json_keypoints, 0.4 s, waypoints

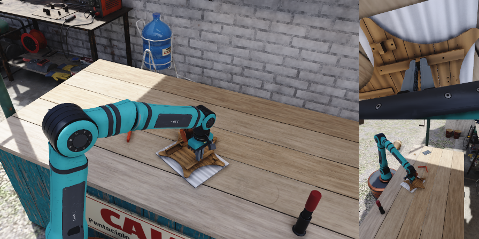R 633 -275 801, 0 0 -100, -91 41 0, 7. Base. Camera -267 -566 1732, 73 32 -61, 41 -91 2
{"arm": {"points": [632.8, -275.5, 921.0, 645.0, -280.4, 801.0, 620.6, -269.5, 801.0]}, "base": [0.0, 0.0, 0.000]}

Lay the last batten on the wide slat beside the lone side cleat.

{"arm": {"points": [633.2, -274.9, 913.1, 642.3, -278.4, 793.1, 624.1, -270.2, 793.1]}}
